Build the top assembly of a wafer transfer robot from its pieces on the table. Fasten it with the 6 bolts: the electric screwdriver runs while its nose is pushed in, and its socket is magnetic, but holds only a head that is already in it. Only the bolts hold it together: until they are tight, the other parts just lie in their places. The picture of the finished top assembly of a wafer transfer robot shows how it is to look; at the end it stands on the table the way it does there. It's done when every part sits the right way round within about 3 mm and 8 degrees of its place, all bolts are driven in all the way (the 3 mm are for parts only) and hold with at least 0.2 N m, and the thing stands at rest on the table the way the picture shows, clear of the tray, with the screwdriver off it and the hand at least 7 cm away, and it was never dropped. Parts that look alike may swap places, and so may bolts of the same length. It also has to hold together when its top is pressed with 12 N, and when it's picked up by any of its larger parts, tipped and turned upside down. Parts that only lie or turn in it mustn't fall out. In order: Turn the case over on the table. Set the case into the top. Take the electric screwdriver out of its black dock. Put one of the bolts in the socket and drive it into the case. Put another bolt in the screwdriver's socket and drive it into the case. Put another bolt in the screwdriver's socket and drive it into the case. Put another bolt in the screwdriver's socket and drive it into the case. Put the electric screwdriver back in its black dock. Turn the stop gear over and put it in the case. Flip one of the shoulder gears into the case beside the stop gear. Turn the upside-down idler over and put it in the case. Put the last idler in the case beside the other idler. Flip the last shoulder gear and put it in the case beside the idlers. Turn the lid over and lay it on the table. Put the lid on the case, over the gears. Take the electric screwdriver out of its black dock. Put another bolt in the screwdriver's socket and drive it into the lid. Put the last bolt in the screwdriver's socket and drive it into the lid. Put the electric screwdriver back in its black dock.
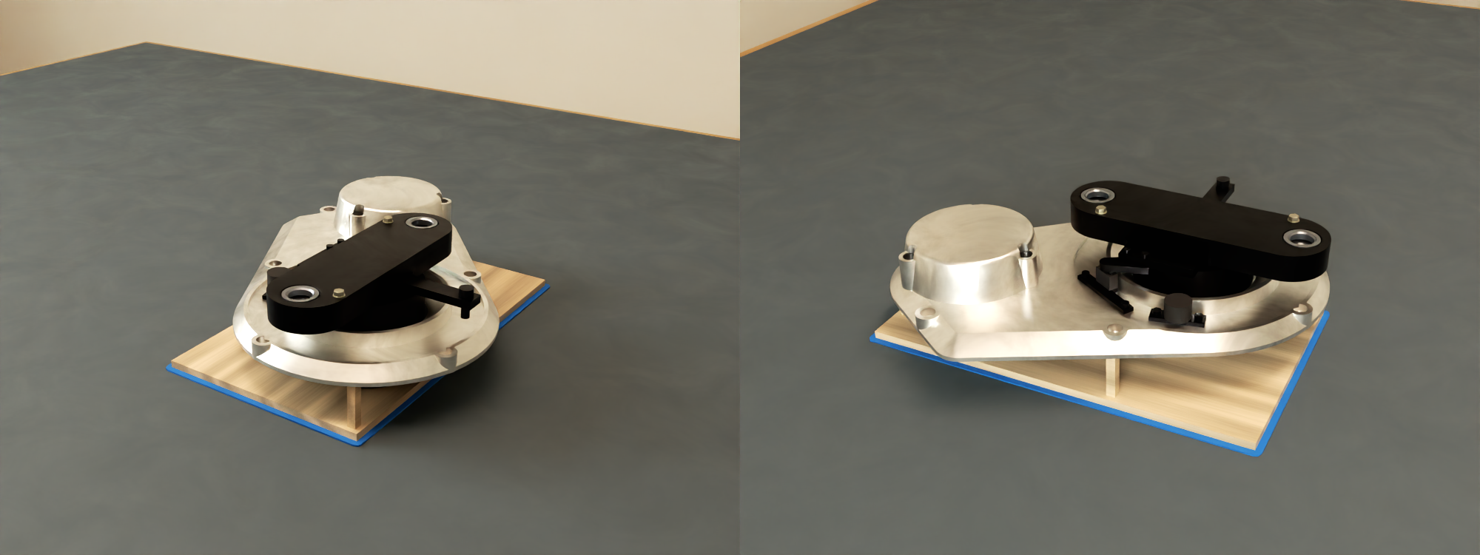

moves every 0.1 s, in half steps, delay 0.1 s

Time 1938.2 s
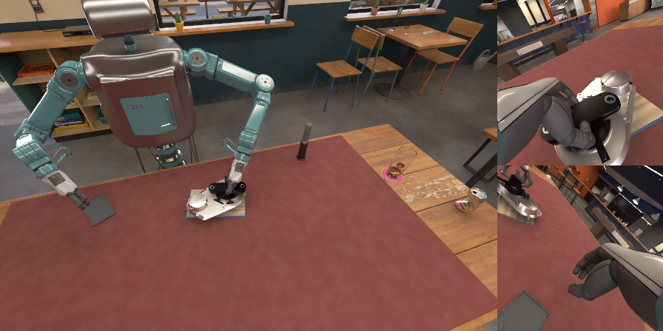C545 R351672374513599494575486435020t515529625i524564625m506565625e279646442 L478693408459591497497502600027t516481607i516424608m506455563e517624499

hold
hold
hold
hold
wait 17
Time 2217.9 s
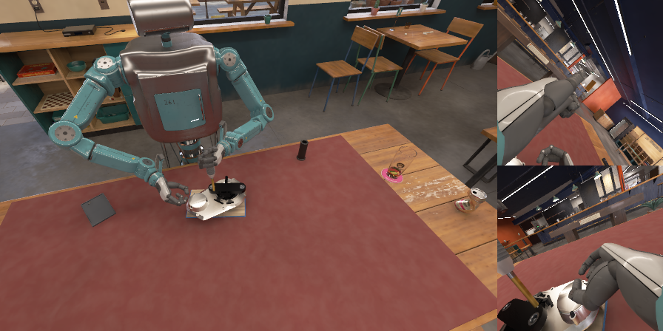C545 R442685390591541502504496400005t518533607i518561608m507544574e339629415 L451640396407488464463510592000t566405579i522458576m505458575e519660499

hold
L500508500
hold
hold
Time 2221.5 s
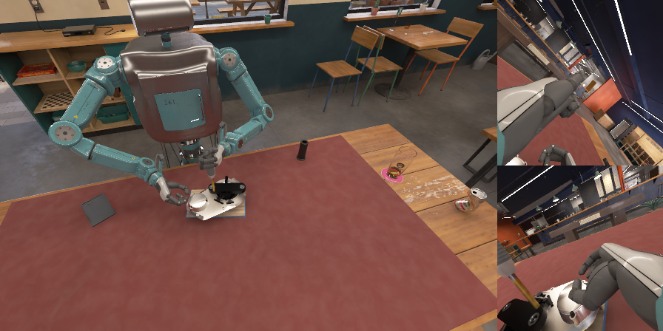C545 R442685390591541502504496400005t518533607i518561608m507544574e339629415 L451641397408488463462510592000t567406580i522458576m505458575e519661499

hold
hold
hold
hold
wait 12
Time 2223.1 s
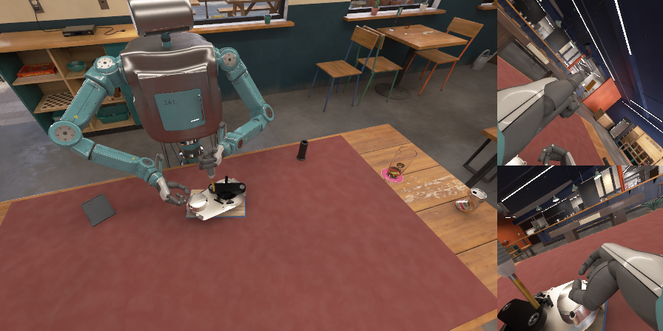C545 R442685390591541502504496400005t518533607i518561608m507544574e339629415 L451641397407488464463510592000t567406580i522459576m505458575e519661499

hold
hold
hold
hold
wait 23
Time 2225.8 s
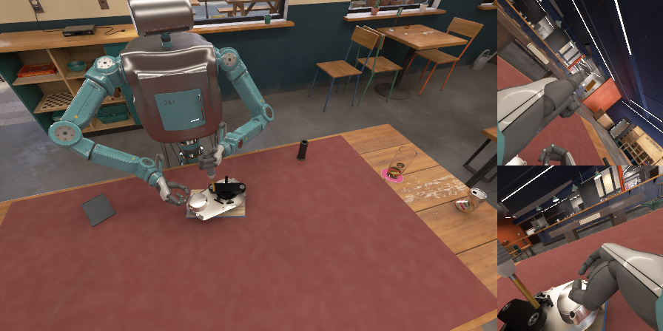C545 R442685390591541502504496400005t518533607i518561608m507544574e339629415 L451641397407488464463510592000t567406580i522459576m505458575e519661499

hold
hold
hold
hold
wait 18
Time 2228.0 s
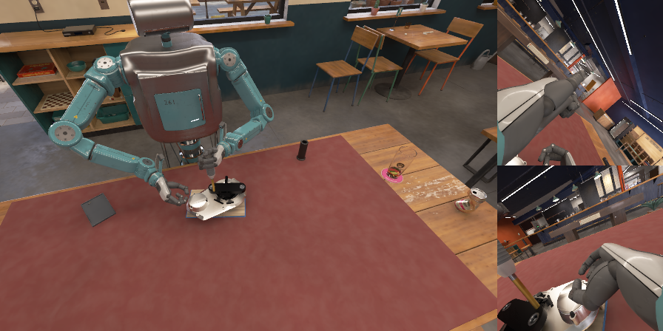C545 R442685390591541502504496400005t518533607i518561608m507544574e339629415 L451641397407488464463510592000t567406580i522459576m505458575e519661499

hold
hold
hold
hold
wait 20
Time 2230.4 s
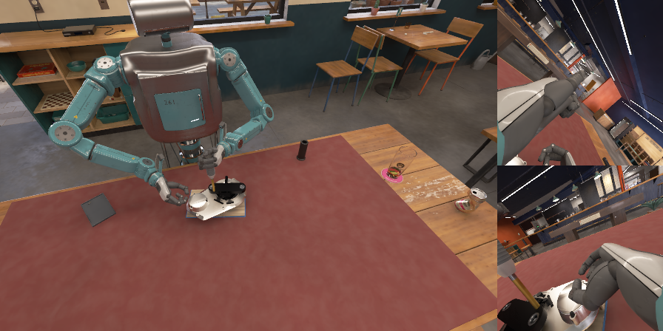C545 R442685390591541502504496400005t518533607i518561608m507544574e339629415 L451641397407488464463510592000t567406580i522459576m505458575e519661499

hold
hold
hold
hold
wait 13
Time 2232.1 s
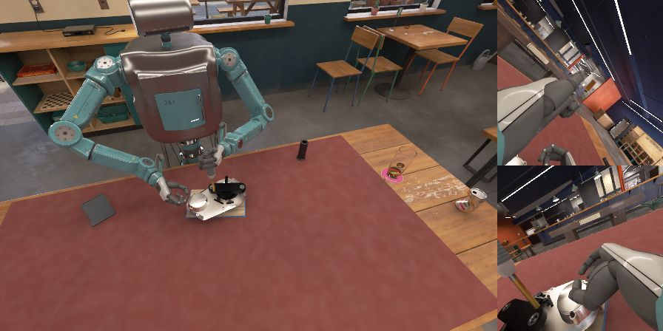C545 R442685390591541502504496400005t518533607i518561608m507544574e339629415 L451641397407488464463510592000t567406580i522459576m505458575e519661499

hold
hold
hold
hold
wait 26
